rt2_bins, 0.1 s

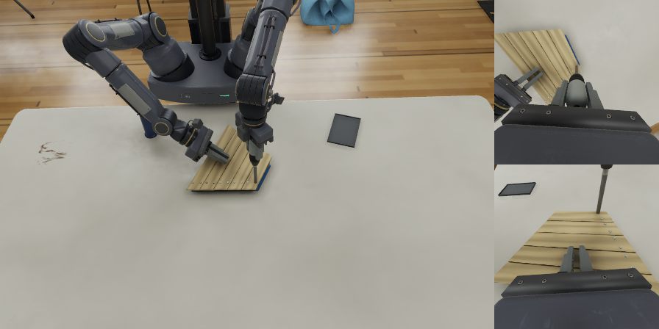R 473 68 48, 21 79 -57, 97 -25 0, 10. L 565 168 185, 0 0 -100, 82 58 0, 33. Base. Camera 1290 173 1011, -63 -2 -77, 1 100 -4

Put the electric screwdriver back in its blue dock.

0 128 128 128 128 128 128 232 128 128 128 128 128 128 201 128 128 128
